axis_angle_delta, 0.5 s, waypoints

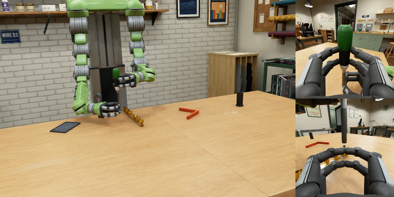R 613 -96 844, 65 76 0, 76 -65 0, 0, tips 18 -7 130, 18 6 130, -18 6 130, -18 -6 130. L 608 -96 996, 47 -88 0, -88 -47 0, 22, tips 19 18 145, 18 -20 145, -18 -20 145, -18 18 145. Base. Camera 1921 -415 1242, -91 34 -25, 36 93 -5

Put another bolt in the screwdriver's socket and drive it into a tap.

right position: 0.1 0.0 1.0; rotation: 0.59 -0.71 0.38 0.1; thumb: 0.0 0.3 -0.1; index: 0.0 -0.8 -0.5; middle: 0.0 -0.8 -0.5; ring: 0.0 0.7 -0.4
left position: 0.0 0.0 0.1; gripper: 0.7; thumb: -0.1 -3.1 -1.8; index: -0.1 4.3 -2.6; middle: -0.1 4.3 -2.5; ring: -0.1 -4.4 -3.1
base: 0.0 0.0 0.0
